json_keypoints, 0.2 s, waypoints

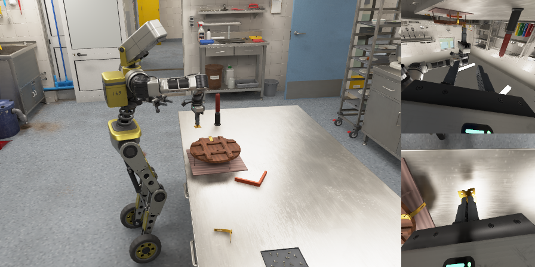R 419 -16 102, 0 0 -100, 5 100 0, 3. L 320 295 150, 38 -92 7, 91 39 16, 40. Base. Camera -267 -1834 926, 33 85 -42, 93 -37 -1
{"right": {"points": [418.6, -16.4, 222.2, 418.1, -27.2, 102.1, 419.2, -4.6, 102.2]}, "left": {"points": [273.9, 405.2, 141.4, 346.7, 306.2, 154.8, 292.6, 283.0, 145.0]}, "base": [0.0, 0.0, 0.000]}

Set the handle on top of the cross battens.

{"right": {"points": [415.6, -78.7, 248.6, 411.3, -89.2, 128.6, 420.1, -67.7, 128.6]}, "left": {"points": [273.2, 405.2, 141.7, 346.5, 306.5, 155.1, 292.5, 283.1, 145.3]}, "base": [0.0, -0.1, 0.000]}
